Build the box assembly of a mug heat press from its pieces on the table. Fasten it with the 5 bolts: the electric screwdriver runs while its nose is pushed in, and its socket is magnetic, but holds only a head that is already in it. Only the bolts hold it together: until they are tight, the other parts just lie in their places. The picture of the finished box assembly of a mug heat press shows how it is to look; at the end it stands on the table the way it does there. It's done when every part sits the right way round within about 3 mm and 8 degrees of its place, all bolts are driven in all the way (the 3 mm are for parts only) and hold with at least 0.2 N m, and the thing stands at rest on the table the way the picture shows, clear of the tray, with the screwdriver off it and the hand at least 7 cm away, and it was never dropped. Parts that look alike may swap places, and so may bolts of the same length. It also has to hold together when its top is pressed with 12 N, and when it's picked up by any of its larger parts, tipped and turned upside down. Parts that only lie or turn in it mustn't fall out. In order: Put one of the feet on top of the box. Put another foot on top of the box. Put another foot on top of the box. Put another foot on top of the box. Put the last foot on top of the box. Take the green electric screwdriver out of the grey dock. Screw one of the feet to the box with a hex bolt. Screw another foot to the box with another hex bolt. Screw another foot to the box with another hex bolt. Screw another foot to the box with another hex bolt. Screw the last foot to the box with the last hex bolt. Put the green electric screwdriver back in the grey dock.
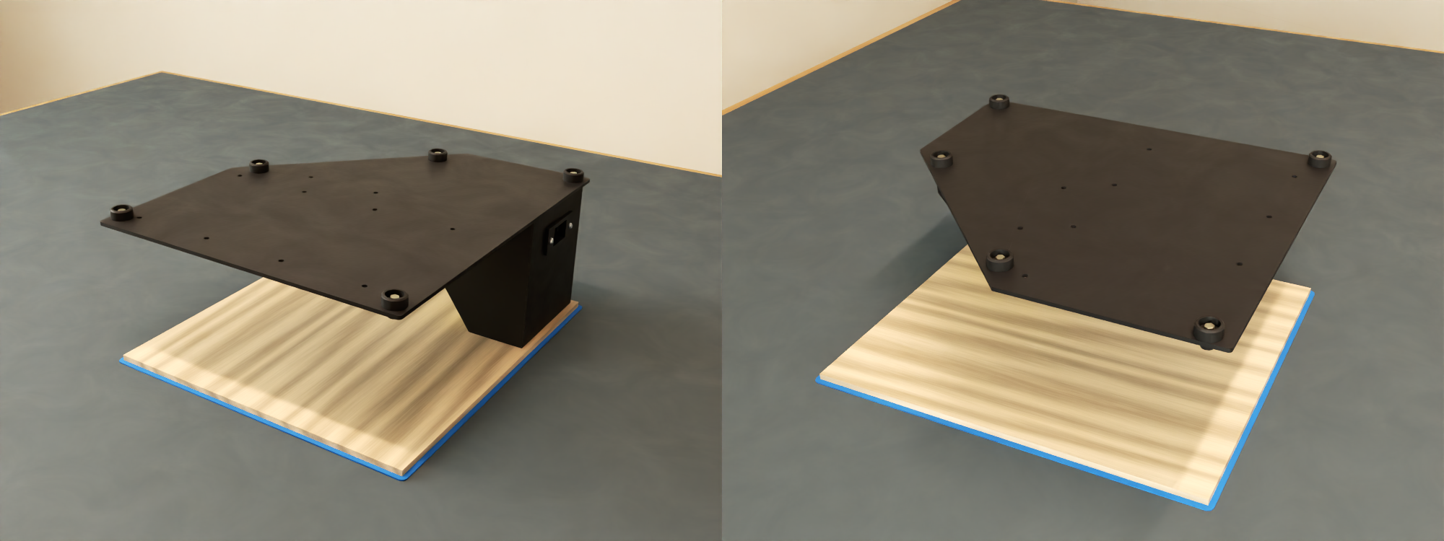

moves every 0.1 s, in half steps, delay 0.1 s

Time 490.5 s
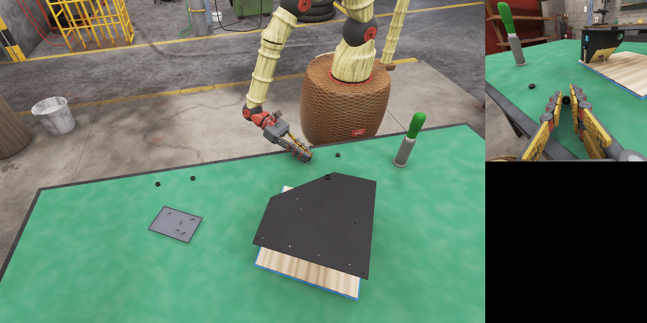C545 R549687448569530434430501428016e541572508

hold
hold
hold
hold
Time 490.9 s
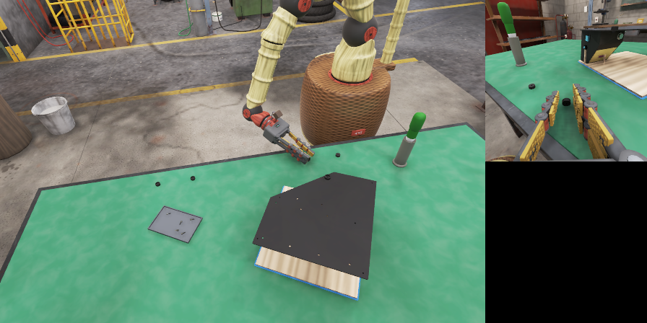C545 R550686448569530434430501428027e541572508

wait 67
R501494503
R499490502
R500480500501500503500e514488503
R503474499504500505500
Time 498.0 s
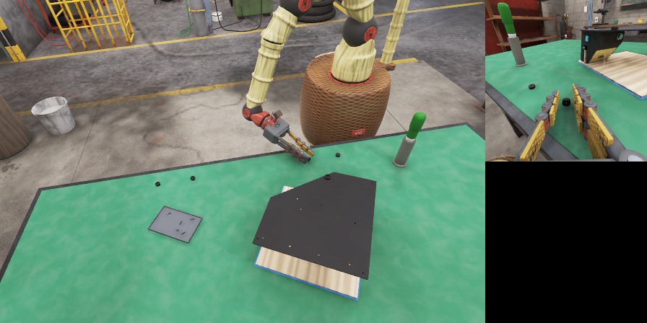C545 R549686448569530434430501428027e543570509

R505472498509500509500
R505476498515500515500
R503482495520498522500
R504488493524498527500
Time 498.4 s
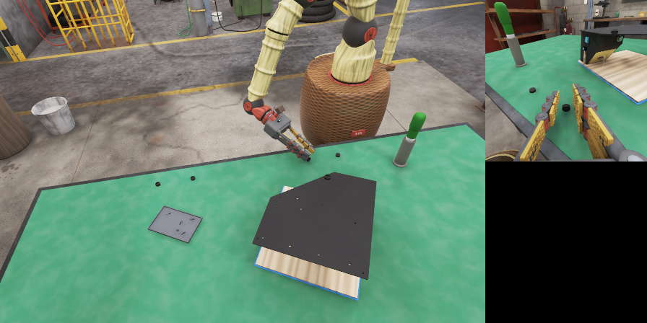C545 R550681447566540436430501428027e550560509

R504492493526498528500
R504494493528500529500
R502494492527500530500
R503496490527500530500
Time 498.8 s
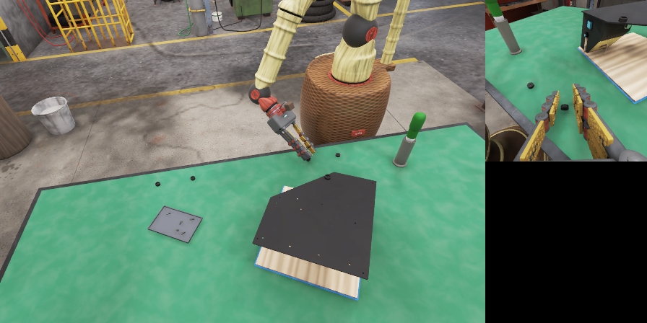C545 R550680445556563446430500428027e562548508

R505496491528498529500
R503496490528498529500
R504498493528498529500
R504500493528500529500
